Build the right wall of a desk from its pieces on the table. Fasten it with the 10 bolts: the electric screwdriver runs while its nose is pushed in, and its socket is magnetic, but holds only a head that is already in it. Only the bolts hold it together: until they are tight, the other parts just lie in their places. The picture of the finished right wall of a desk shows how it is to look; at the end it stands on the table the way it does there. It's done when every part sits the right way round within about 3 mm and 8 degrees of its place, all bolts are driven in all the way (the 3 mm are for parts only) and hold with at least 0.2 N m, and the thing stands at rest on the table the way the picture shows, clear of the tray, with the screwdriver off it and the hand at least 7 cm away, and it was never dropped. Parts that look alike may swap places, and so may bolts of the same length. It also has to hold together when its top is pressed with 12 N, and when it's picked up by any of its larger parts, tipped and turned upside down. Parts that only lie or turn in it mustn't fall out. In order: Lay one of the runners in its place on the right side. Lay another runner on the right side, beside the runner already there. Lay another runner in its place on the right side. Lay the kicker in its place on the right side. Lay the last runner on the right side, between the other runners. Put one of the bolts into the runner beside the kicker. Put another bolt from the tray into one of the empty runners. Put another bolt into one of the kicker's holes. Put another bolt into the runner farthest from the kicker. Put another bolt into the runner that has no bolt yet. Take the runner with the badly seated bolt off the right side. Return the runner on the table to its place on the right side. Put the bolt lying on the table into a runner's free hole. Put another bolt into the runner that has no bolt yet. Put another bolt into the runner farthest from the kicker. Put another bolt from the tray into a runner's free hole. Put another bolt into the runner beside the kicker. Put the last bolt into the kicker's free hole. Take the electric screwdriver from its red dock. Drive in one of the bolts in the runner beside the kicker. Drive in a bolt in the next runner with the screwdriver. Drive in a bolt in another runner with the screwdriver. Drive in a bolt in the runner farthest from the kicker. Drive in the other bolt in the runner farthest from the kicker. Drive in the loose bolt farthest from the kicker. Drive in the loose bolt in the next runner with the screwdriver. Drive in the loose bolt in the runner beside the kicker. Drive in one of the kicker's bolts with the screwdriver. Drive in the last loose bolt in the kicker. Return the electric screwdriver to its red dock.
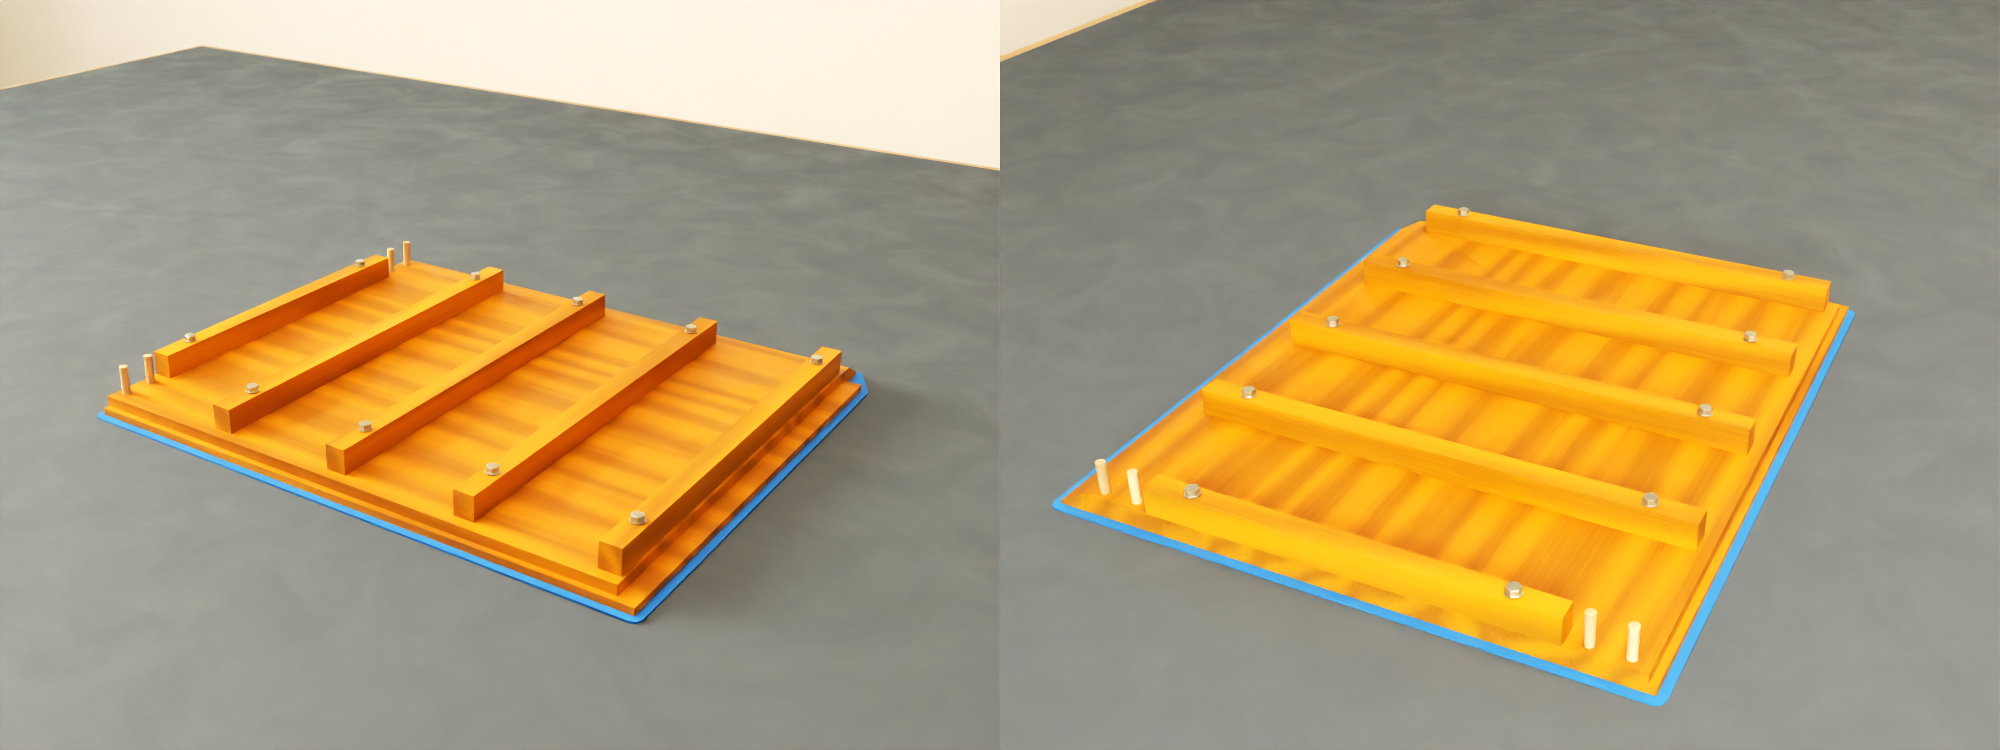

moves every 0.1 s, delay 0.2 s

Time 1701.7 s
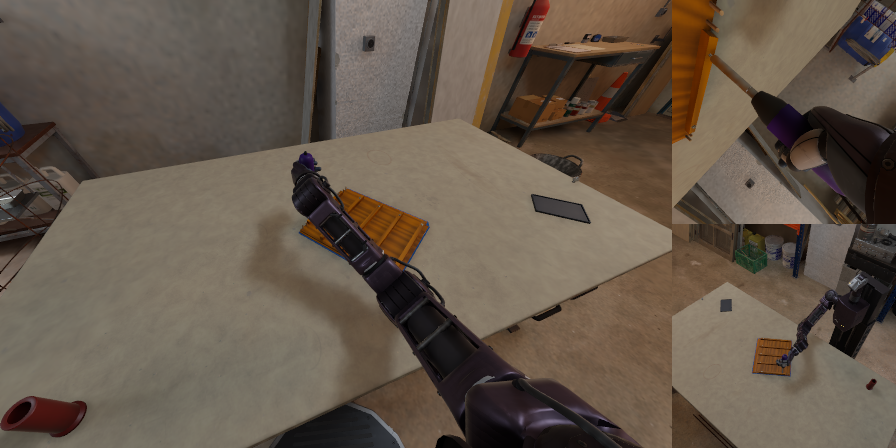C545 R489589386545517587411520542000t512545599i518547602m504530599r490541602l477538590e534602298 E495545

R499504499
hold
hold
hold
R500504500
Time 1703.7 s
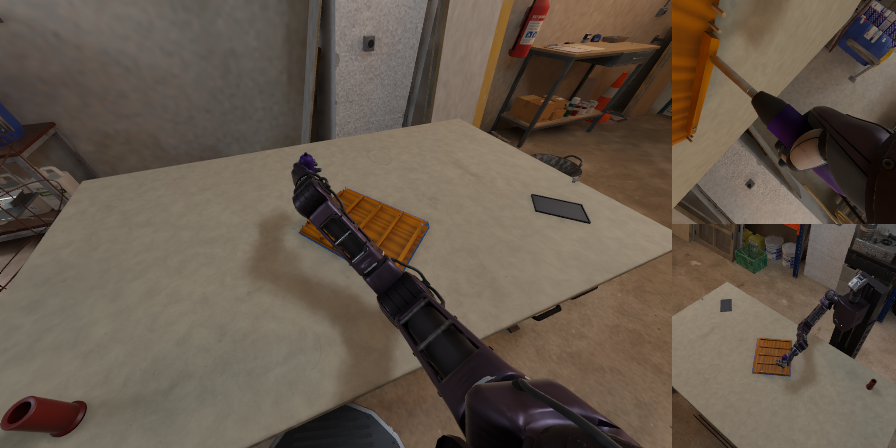C545 R489590386545517588411519542000t512545599i518547602m504530599r490541602l478538589e535602298 E495545

hold
Rl501499500
hold
hold
Rl502499499
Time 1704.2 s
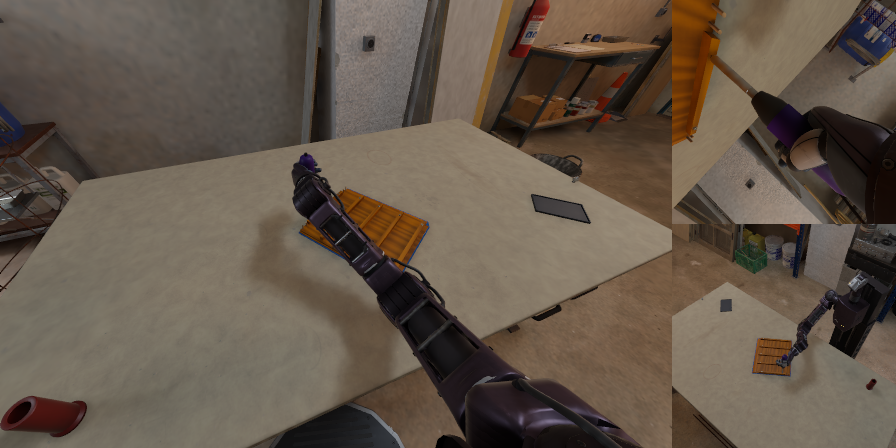C545 R489590386545517587411520542000t512545599i518547602m504530599r490541602l477538590e535602298 E495545

hold
hold
Rl502498499
hold
hold
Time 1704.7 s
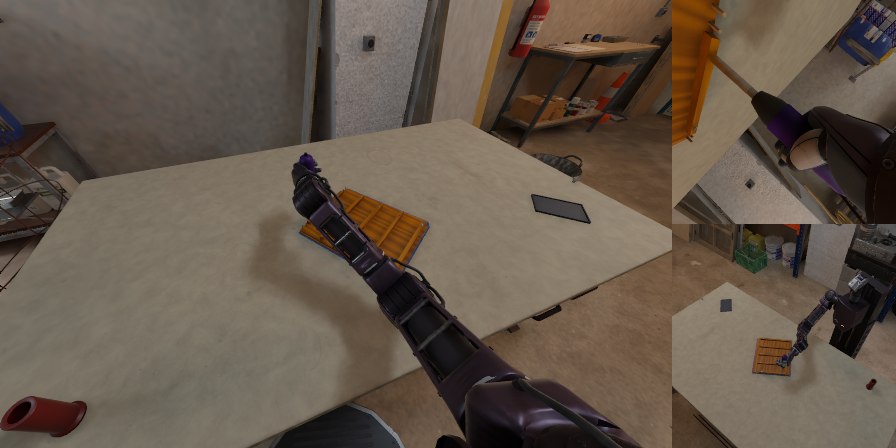C545 R489590386545517587411520542000t512545599i518547602m504530599r490541602l477538589e535602298 E495545

R499503499
R499504499l501499500
Rm500498499
hold
hold
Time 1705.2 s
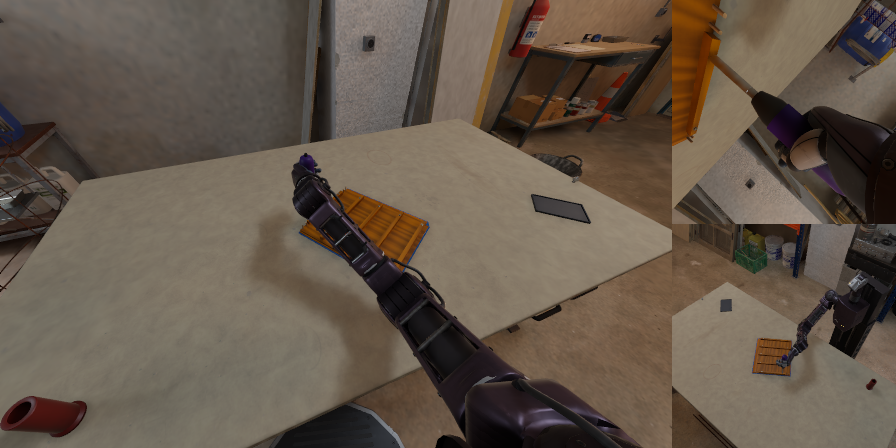C545 R489590386545517587411519542000t512545599i518547602m504530599r490541602l477538590e535603298 E495545

R499504500
hold
R499504499
hold
hold
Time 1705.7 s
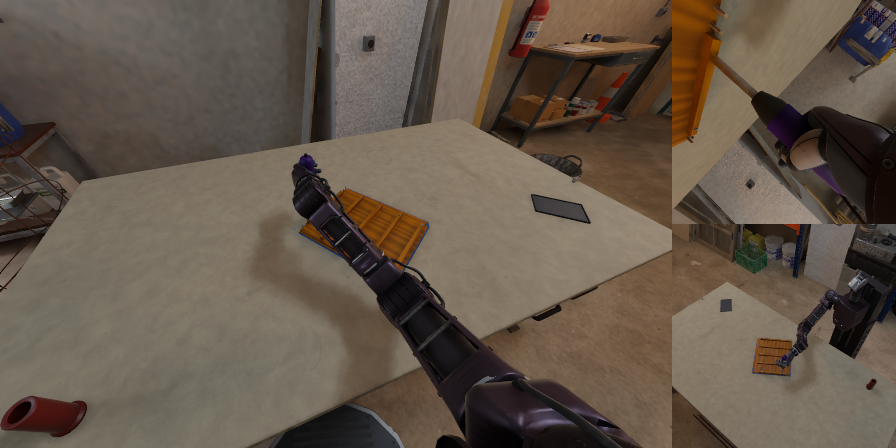C545 R489590386545517587411520542000t512544599i518547602m504530599r490541602l477538590e534603298 E495545

hold
R500504499l502499499
hold
hold
R499504500l502498499
